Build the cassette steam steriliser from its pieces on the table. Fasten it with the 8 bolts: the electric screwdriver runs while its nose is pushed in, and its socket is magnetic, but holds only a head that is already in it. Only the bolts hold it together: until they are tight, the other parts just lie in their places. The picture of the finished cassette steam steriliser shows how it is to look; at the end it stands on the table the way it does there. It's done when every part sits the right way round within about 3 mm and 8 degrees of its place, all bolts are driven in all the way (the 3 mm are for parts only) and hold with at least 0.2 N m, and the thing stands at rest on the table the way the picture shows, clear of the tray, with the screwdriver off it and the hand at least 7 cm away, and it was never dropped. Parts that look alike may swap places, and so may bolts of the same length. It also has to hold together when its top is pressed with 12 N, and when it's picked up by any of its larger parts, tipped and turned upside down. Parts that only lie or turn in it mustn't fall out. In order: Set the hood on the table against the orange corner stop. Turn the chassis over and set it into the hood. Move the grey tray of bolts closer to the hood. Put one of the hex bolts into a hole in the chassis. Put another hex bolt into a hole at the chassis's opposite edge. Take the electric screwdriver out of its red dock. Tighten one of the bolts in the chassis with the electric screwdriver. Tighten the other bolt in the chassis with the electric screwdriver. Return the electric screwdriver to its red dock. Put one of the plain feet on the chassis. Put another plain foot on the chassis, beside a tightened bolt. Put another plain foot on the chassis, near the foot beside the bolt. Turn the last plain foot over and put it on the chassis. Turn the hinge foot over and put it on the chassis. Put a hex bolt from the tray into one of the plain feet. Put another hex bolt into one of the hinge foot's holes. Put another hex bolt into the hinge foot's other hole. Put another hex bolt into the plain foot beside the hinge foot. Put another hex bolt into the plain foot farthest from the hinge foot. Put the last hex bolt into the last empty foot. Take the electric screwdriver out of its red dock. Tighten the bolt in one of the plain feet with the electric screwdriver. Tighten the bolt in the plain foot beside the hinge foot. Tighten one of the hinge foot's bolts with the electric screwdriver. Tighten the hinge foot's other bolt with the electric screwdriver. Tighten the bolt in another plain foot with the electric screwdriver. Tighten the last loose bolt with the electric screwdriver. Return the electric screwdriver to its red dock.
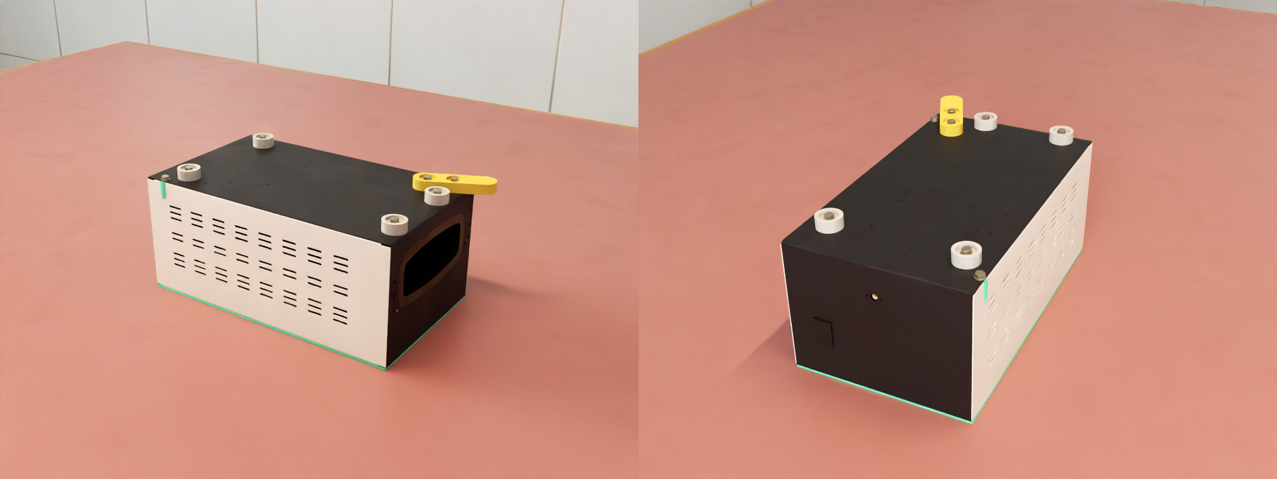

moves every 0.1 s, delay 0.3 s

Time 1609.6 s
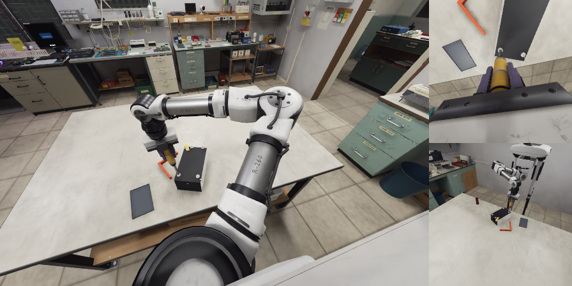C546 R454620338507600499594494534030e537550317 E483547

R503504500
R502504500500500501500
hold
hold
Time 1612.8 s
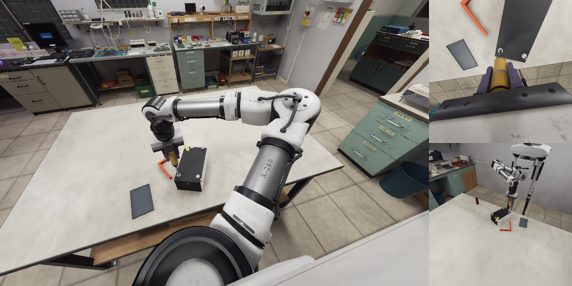C546 R456621338500600500594500534030e542549314 E483547

hold
hold
hold
R501504500
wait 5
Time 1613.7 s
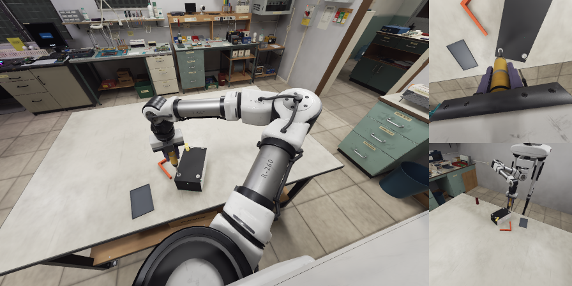C546 R456621338500600500594500534030e542549313 E483547

Re495486497
hold
R500504500
hold
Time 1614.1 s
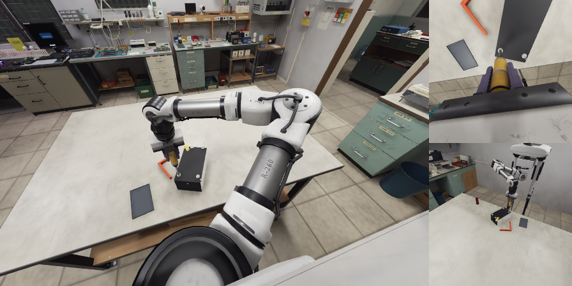C546 R456621338500600500594500534030e541546313 E483547

hold
hold
hold
hold
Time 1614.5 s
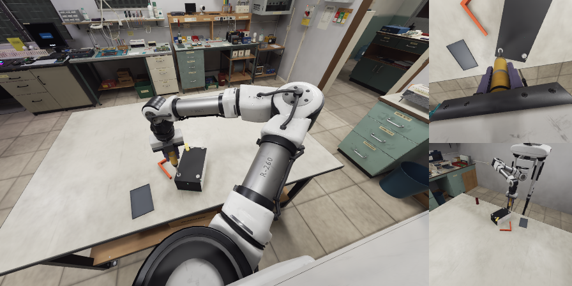C546 R456621338500600500594500534030e541545312 E483547

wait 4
R500503500
R500502500e503508501
R501499500500500501500e506513501
R503498500500500502500e510514499
R508499500501500506500
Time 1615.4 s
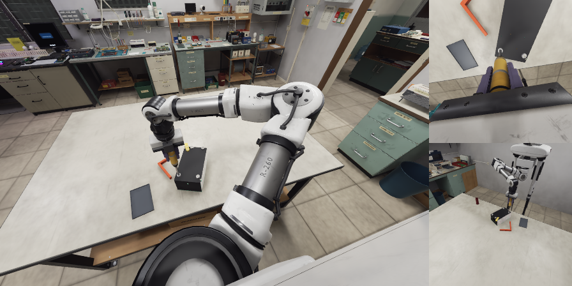C546 R456621338500600500594500534030e541546313 E483547

R513500499501500511500
R517501499502500515500
R519502498502500516500
R520503498502500516500
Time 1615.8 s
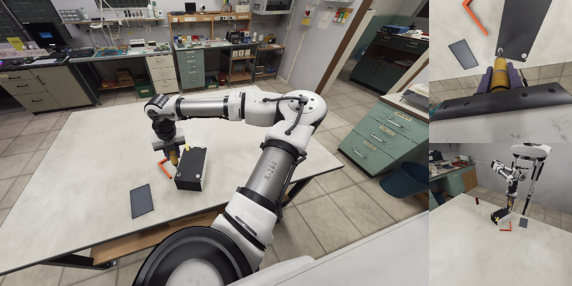C546 R459620338491600500593509534030e550552309 E483547

R519504499502500516500
R515502499501500512500
R509499500501500507500
R504496500501500503500
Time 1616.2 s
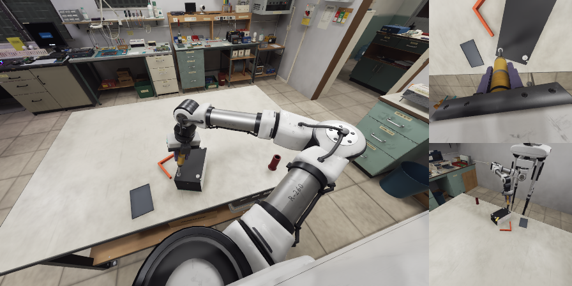C546 R466621337469595502589528535030e568565293 E483547

R501496500
hold
hold
hold
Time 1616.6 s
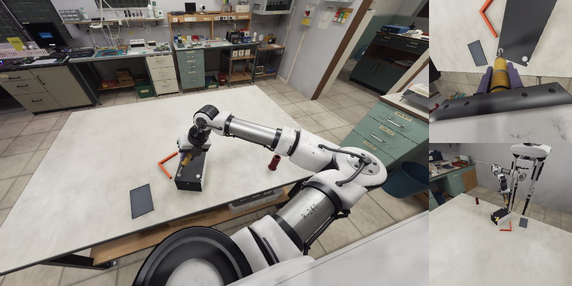C546 R470621337460592503586536536030e571569289 E483547

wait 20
R500497499
R501496499500500499500
R504493498500501496500
R507491497499501492500
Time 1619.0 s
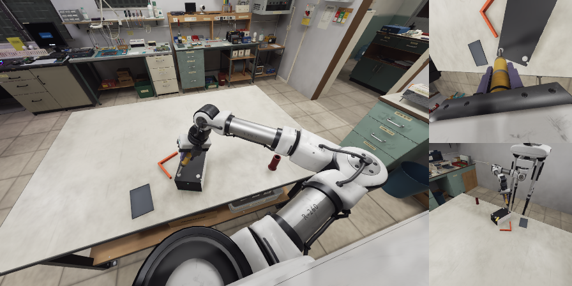C546 R470621337460592503586536535030e571568289 E483547

R511490495498501486500
R515490494498501481500
R517492493498501480500
R517495493498501483500
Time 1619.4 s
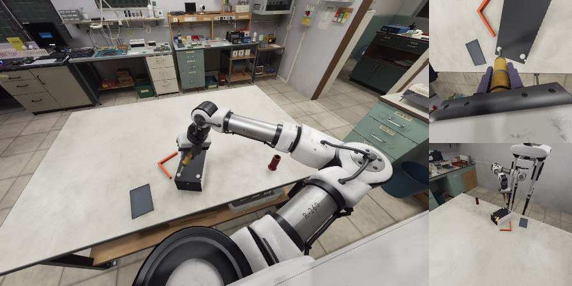C546 R472618336468595503589529534030e569560290 E483547

R513498494499501487500e491487506
R508499496499501492500
R504499498e498502504
R502499499500500499500
